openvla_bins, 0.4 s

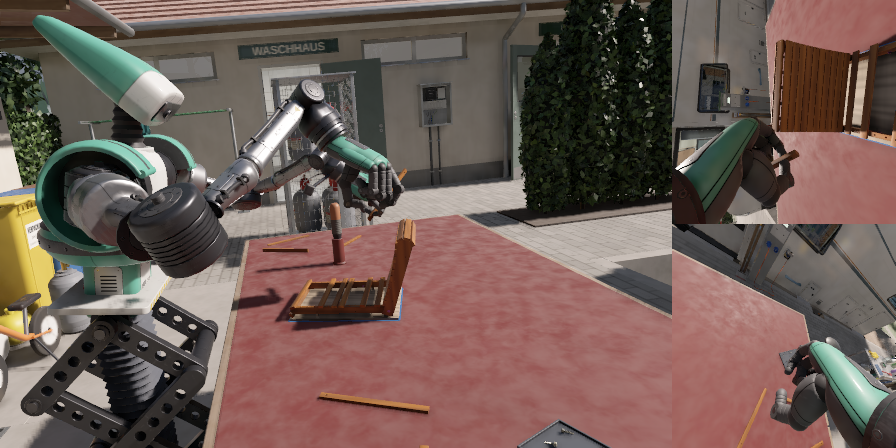R 63 -22 807, 8 98 20, 95 -1 -33, 13, tips 17 28 107, 17 67 108, 6 43 74, -10 40 66, -21 39 60. L 110 -24 1271, 43 67 61, -72 -16 68, 0, tips 17 -36 106, 19 -52 108, 7 -45 63, -10 -43 56, -22 -42 51. Base. Camera 481, -9 -97 -22

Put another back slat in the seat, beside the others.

134 75 173 117 83 122 33 128 128 128 128 128 128 128 128 128 128 128 128 128 128 128 111 114 79 205 178 134 0 128 128 128 128 128 128 128 128 128 128 128 128 128 128 128 128 128 128
